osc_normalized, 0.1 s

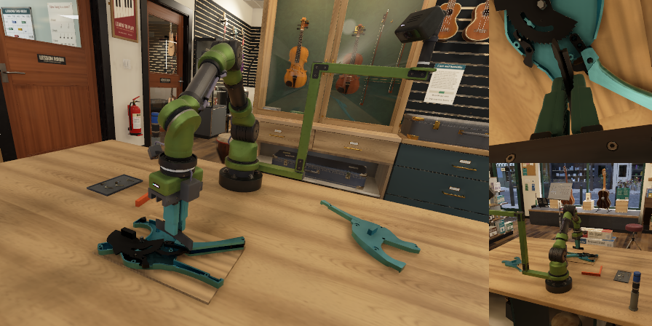R 482 46 93, -3 -6 -100, -98 21 1, 10. Camera 854 318 388, -89 -32 -31, -37 93 9

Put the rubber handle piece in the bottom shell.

[0.040, 0.092, -0.042, 0.020, -0.001, 0.082, 0.87]
